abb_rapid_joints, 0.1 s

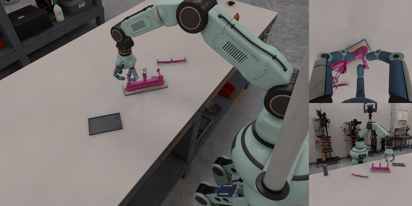R joints -4 48 66 -1 57 10, 612 47 101, 0 0 -100, 100 -10 0, 29, tips 0 -22 132, 20 11 133, -19 11 132. Torso joints 253. Base. Camera -14 649 836, 42 -54 -73, -79 -61 -1
MoveAbsJ [-4.3,47.9,66.3,-0.9,56.8,10.3], vmax, fine, tool0;
g_MoveTo 28.9;
Set_thumb [0.0,-22.5,132.4];
Set_index [19.5,11.5,132.6];
Set_middle [-19.3,11.0,132.3];
Set_torso [253.1];
Set_base [0.0,0.0,0.0];

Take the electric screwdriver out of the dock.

MoveAbsJ [-4.3,47.8,66.4,-0.9,56.8,18.2], vmax, fine, tool0;
g_MoveTo 28.7;
Set_thumb [0.0,-22.6,132.5];
Set_index [19.6,11.6,132.5];
Set_middle [-19.4,11.0,132.2];
